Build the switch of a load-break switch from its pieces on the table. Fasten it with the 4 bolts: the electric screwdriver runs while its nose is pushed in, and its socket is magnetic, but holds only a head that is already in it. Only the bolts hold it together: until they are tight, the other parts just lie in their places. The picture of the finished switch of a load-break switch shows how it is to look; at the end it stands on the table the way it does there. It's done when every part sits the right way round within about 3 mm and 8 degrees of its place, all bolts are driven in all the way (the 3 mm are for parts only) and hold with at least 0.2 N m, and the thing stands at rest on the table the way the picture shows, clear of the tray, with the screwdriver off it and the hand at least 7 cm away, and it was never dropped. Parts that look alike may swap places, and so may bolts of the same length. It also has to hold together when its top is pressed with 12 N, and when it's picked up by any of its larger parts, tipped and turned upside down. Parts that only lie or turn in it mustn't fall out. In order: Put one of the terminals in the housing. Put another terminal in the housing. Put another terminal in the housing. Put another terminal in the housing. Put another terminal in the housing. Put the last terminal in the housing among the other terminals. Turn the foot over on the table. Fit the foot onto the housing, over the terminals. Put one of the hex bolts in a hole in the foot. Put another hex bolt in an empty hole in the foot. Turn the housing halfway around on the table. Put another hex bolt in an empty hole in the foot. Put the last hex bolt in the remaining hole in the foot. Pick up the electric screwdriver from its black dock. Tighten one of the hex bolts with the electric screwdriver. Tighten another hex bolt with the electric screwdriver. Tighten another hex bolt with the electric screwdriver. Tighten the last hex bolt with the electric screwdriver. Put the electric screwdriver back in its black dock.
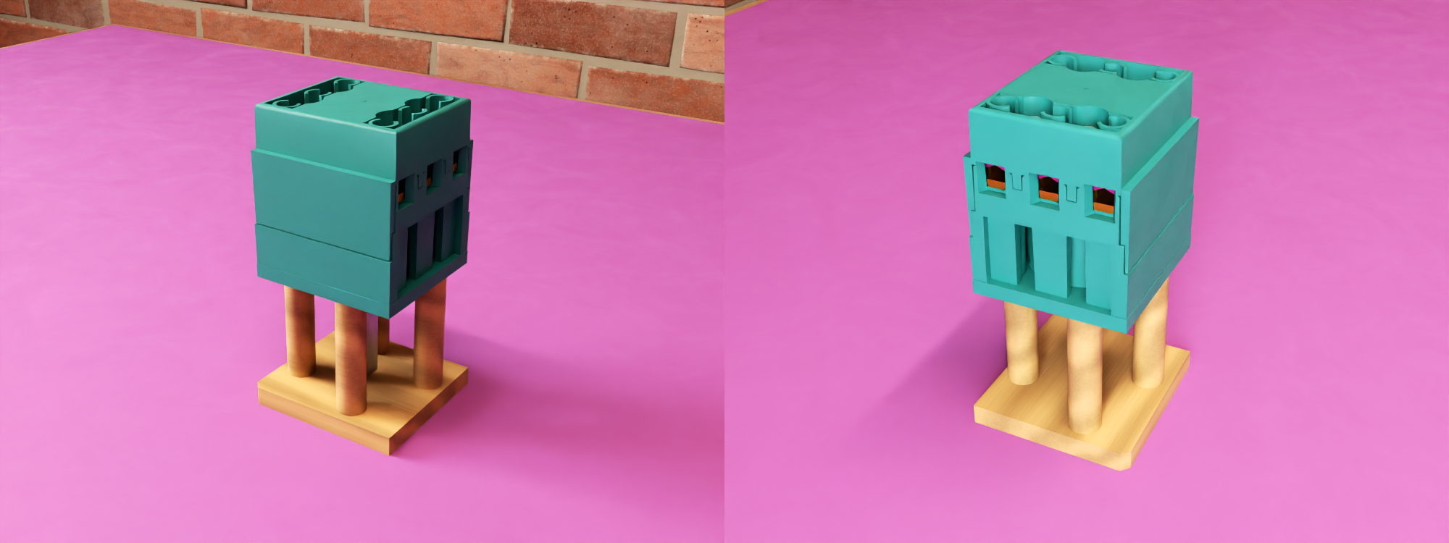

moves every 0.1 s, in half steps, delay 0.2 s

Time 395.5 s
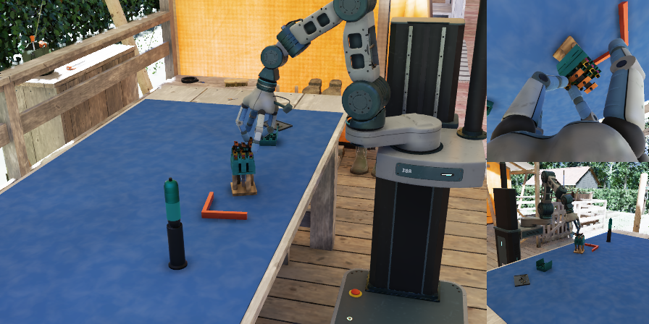C524 R502665676471596495405471491006t500488657i598500656m500513657r403500656e574561655

Rm500486492
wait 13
Rt500507497
hold
hold
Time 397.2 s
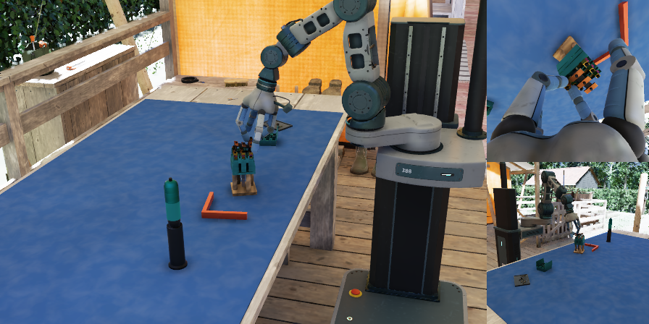C524 R502665676471596495405471491006t500487657i598500656m500513657r403500656e574561655

Rt500508496m500487493
hold
hold
hold
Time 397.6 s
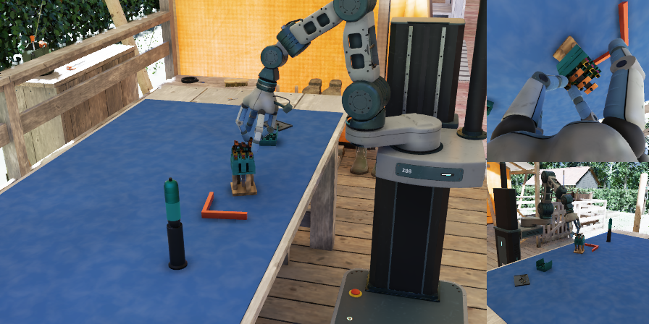C524 R502665676471596495405471491006t500487657i598500656m500513657r403500656e574561655

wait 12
R500500500
R498504499
R496510499497502498500
R494512498
R496510499
R498506499
